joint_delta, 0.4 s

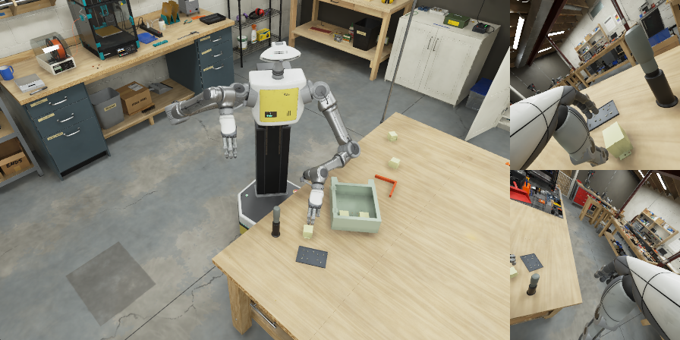R joints 73 72 -28 104 -103 100 -138, 576 -278 521, 0 0 -100, 100 0 0, 104, tips 9 -10 133, 25 112 135, 7 113 135, -11 113 131. L joints 30 31 -48 103 3 -58 51, 685 100 105, 29 -8 -95, -92 25 -31, 65, tips 12 -10 134, 26 -92 135, 7 -91 136, -11 -43 71. Torso joints 759. Base. Camera 1860 -277 1554, -73 6 -68, 9 100 -1

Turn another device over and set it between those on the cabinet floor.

L499496499487496510499499t500500500i500500500m500501500r500500499 B500500500
